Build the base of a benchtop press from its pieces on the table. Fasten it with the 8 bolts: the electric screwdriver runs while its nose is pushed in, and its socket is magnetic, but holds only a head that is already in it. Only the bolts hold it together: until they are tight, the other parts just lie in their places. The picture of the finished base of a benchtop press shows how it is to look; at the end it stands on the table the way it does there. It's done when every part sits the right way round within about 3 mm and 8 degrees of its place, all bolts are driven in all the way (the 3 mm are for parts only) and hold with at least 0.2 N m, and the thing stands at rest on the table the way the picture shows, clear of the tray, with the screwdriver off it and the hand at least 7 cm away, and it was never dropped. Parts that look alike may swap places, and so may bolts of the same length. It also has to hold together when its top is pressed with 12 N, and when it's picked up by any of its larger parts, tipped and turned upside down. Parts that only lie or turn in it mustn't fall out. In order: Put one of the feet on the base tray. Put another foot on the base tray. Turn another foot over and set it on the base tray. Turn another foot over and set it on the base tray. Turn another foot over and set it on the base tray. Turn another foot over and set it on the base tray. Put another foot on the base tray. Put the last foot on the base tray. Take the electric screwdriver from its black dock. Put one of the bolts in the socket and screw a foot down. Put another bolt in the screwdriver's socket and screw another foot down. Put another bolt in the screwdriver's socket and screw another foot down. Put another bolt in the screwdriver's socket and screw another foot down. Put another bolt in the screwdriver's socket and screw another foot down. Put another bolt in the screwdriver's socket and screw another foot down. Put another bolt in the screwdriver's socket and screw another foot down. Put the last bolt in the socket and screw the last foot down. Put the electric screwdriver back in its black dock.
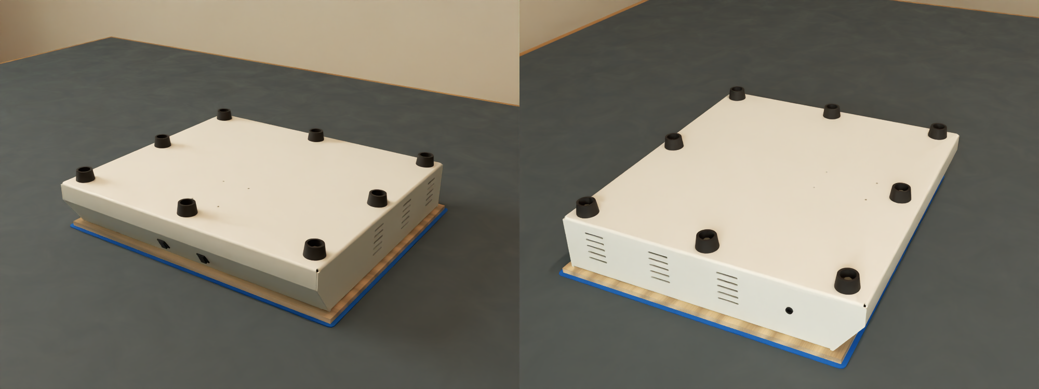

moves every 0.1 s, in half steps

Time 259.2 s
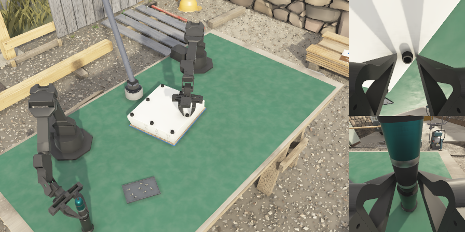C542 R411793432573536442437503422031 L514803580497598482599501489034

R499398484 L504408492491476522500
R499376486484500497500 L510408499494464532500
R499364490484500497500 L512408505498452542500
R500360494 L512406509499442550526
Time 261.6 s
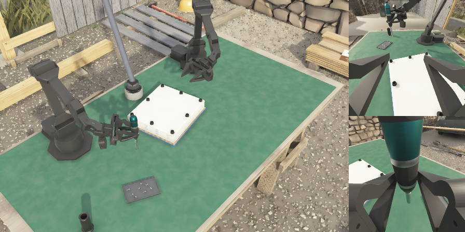C542 R461763513594534508507503400031 L513757595428527437435502576060

R585476631500452496500 L479476487
R585476631500454496500
R583476633500454496500
R580476637500456496500
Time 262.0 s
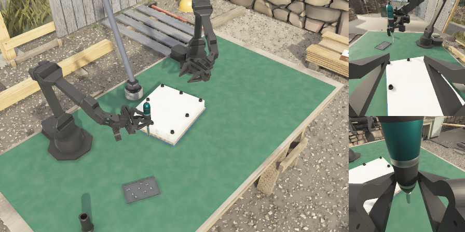C542 R474764534588535532532504405031 L511757594427526437434498575060

R580476637500456496500
R582476637500458494500
R582474635500460492500
R582474635502462492500
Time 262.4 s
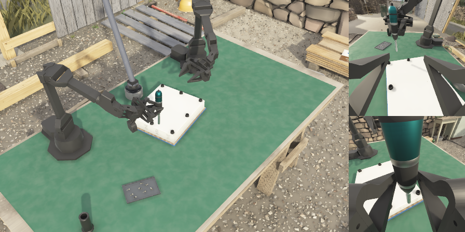C542 R486764555578536551553505416031 L511757594427526436434498575060

R580474635502464492500
R576474637503466490500
R571474630501468488500
R563472622501472488500
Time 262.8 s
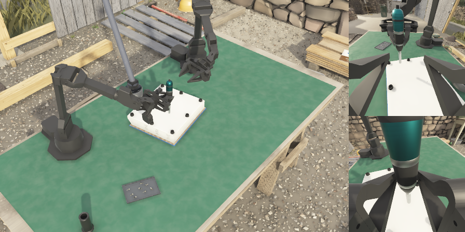C542 R497765576567535565568504427031 L511757594427526436434498575060

R553470597503478488500
R540468570503486490500
R528468542503492490500
R517466521
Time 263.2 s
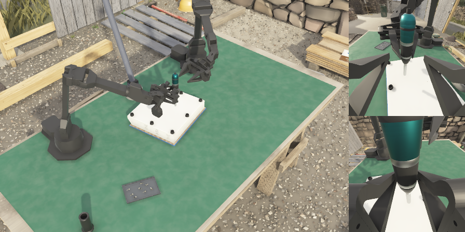C542 R503765589561534572575503434031 L511757594427526436434498575060

hold
hold
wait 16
L494478494
L489478489
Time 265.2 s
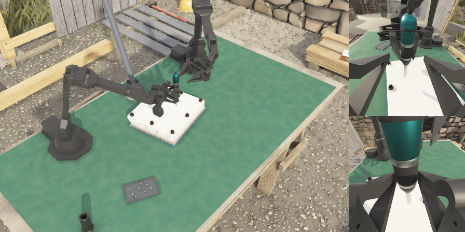C542 R504765589561534572576503435031 L511757594427526436434498575060

L479478481
L468476470
L456476463
L448476459
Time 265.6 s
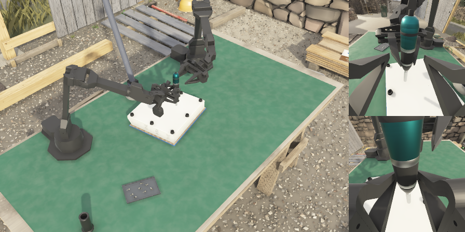C542 R504765589561534572576503435031 L507757590428526436434498575060

L446476459494500504500
L450476461494500504460
L462476468494500504460
L471474474496500502460
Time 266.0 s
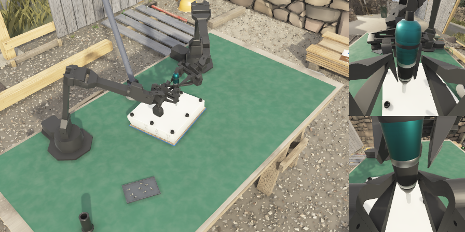C542 R504765589561533572576503435031 L500757585427526436434498575046

L483474483496500502460
L489474489496500502460
hold
hold
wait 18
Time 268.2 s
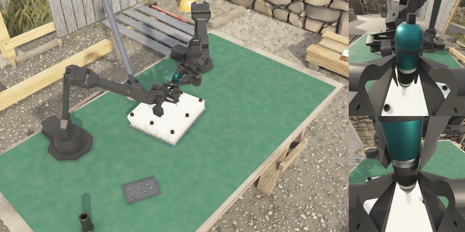C542 R504765589561533572576503435031 L499756584427526436434498575031

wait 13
L492478496
R506466506502500492525
R504460506
R500452506503500490500
R500450506
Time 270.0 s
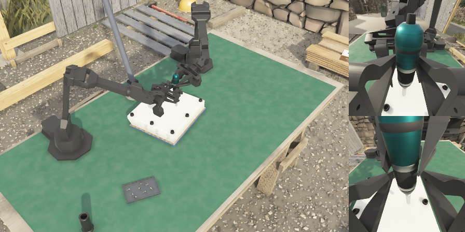C542 R504765589561533572576503435051 L499757584427526436434497575031

R498454506
hold
hold
R494462498
R489468489500500492500
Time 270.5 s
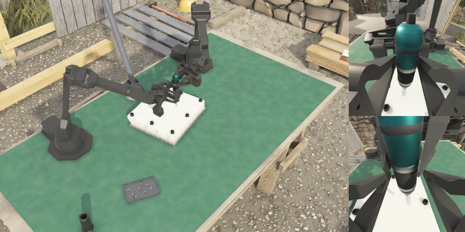C542 R504765589561533572576503435056 L499757584427526436434497575031

R479472475
R470476458
R461474442498502494500
R456472431494502492500
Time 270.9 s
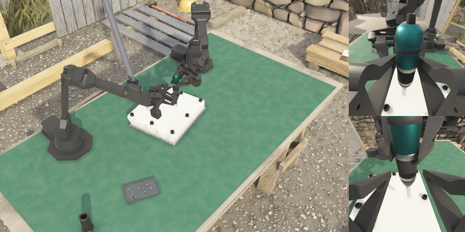C542 R500766585561533572576502435056 L499757584427526436434497575031

R451474419485498489500
R447480409475496485500
R448490393461492482500
R449496379451490479510
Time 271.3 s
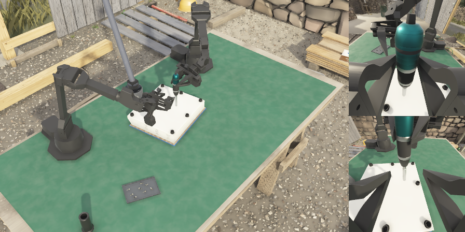C542 R493766572561539569577492437056 L499757584427526436434497575031

R453498369441488481500
R456494361437486482500
R458500357437484486500
R462506354436480490500
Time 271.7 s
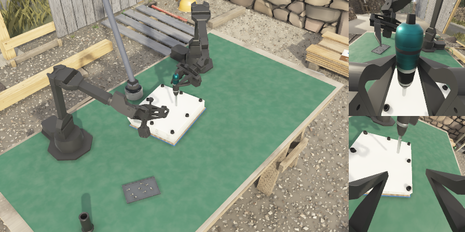C542 R486771551558556559581469450066 L499757584427526436434497575031

R462512352436478496500
R462516352438476500500
R462522352440474507500
R462524352441474511500
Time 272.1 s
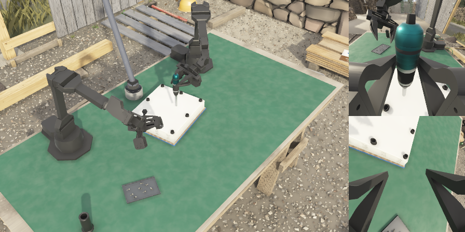C542 R479775529551574544586457474066 L499757584427526436434497575031

R462524352443472517500
R462524352445470521500
R462526352445470523500
R460528351446470525500
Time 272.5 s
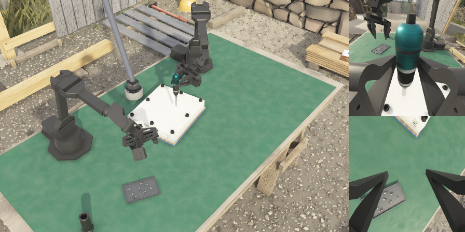C542 R472782506535590527593464501066 L499757584427526436434497575031

R460534353448470529500
R462538358452468531500
R469542374458470530500
R476542396465474524500
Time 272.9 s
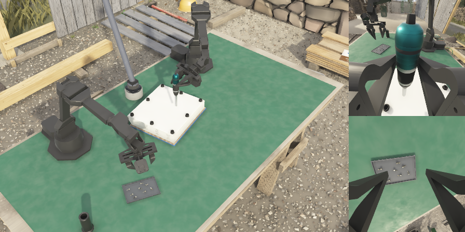C542 R465790486515599508595484525066 L498757584427526436434497575031

R484538429475480519500
R492530461483486511500
R499516482
R504504492494496500500
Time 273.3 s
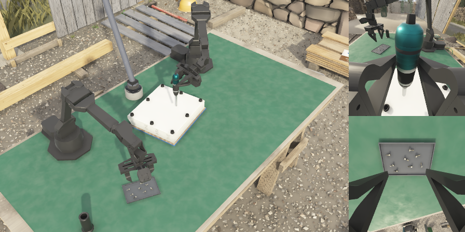C542 R462798478505600499594496534066 L498757584427526436434497575031

R504498498
hold
hold
hold
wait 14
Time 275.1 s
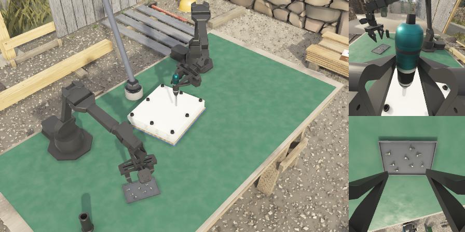C542 R462799477504600499594496535066 L498757584427526436434497575031

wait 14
R504492500498494498500
R504496502498488498500
R504500502498474500500
R506508504496460500460
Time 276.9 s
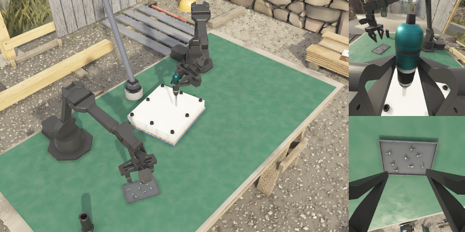C542 R462799477504600499592497540066 L498757584427526436434497575031

R506514506496444500460
R508520508496430500460
R506524508496422500464
R506526508494418500500
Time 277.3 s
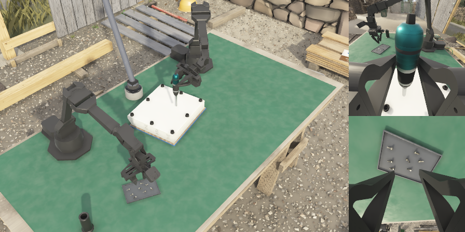C542 R463803478504600499572498570038 L498757584427526437434497575031

R506526508494422498500
R506526508496428498500
R506526508496444498500
R506526506498460500500
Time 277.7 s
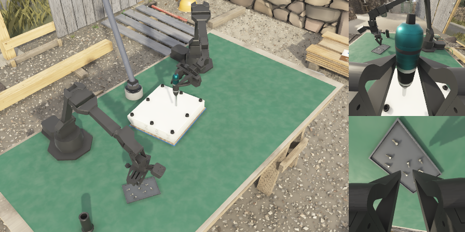C542 R462808479504600499538500592020 L498757584427526437434497575031

R506522506498476498500
R506514506498486498500
R506506504
hold
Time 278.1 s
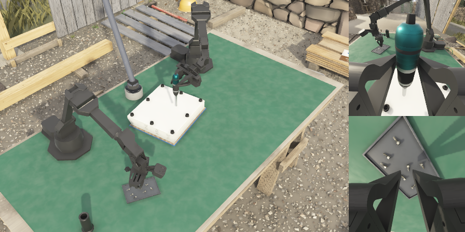C542 R462812479504600499529500596020 L498757584427526437434497575031

hold
hold
hold
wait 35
R506492502498498498495
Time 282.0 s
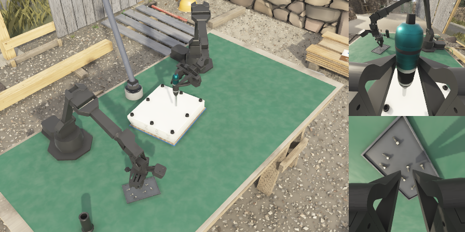C542 R462812479504600499529500596020 L498757584427526437434497575031

R506494502
R506498504498498498495
R506504504
R508512504
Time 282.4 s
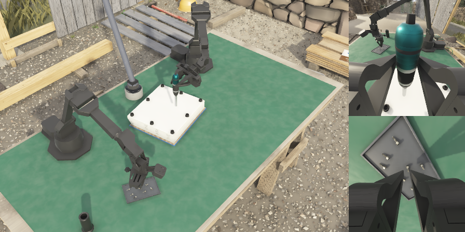C542 R462813479504600499529500596010 L498757584427526437434497575031

R508516504
R506516506
R506512506
R506508504
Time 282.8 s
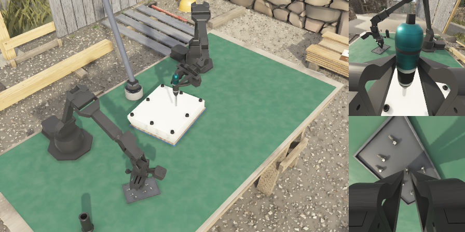C542 R462817480504600499528500596010 L498757584427526437434497575031

hold
hold
R506494502498498498497
hold
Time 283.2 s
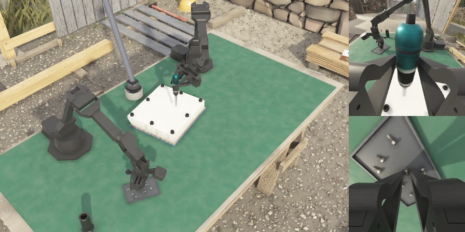C542 R463817480504600499528500596007 L498757584427526437434497575031

R506494502498498498497
hold
hold
hold
